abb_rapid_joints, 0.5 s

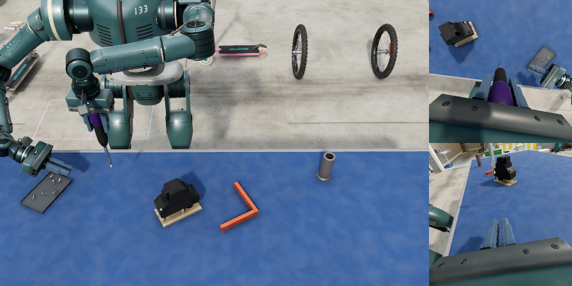R joints 18 56 -40 91 -53 54 -98, 426 -199 76, 16 89 -42, 99 -13 10, 9. L joints 105 6 -95 82 -75 89 69, 451 -40 294, 1 0 -100, -9 -100 0, 35. Torso joints 411. Base. Camera 1233 290 1035, -69 -1 -72, 0 100 -1
T_ROB_R: MoveAbsJ [17.6,56.1,-40.2,90.5,-53.1,53.8,-98.3], vmax, fine, tool0;
T_ROB_R: g_MoveTo 9.1;
T_ROB_L: MoveAbsJ [104.6,6.5,-94.9,81.6,-75.2,88.9,69.3], vmax, fine, tool0;
T_ROB_L: g_MoveTo 35.2;
Set_torso [410.9];
Set_base [0.0,0.0,0.0];

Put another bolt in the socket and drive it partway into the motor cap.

T_ROB_R: MoveAbsJ [31.2,57.3,-49.1,90.8,-71.9,60.2,-88.8], vmax, fine, tool0;
T_ROB_R: g_MoveTo 9.5;
T_ROB_L: MoveAbsJ [105.7,22.7,-95.1,88.7,-75.7,91.3,47.7], vmax, fine, tool0;
T_ROB_L: g_MoveTo 0.0;
Set_torso [409.9];
